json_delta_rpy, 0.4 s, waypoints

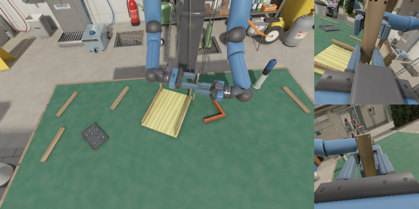R 477 87 250, 2 100 1, 99 -2 -16, 46. L 469 102 198, -1 -100 -1, -99 1 17, 29. Base. Camera 1017 67 802, -55 -19 -81, -24 97 -6

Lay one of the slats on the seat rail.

{"right": {"position": {"x": 0.7, "y": 1.2, "z": -0.8}, "rotation": {"roll": 0.0, "pitch": -0.1, "yaw": -0.1}, "grip": 0.00}, "left": {"position": {"x": 0.1, "y": -0.2, "z": 0.0}, "rotation": {"roll": 0.1, "pitch": 0.4, "yaw": 0.0}, "grip": 0.00}, "base": {"forward": -0.4, "left": 0.2, "turn_left": 0.0}}
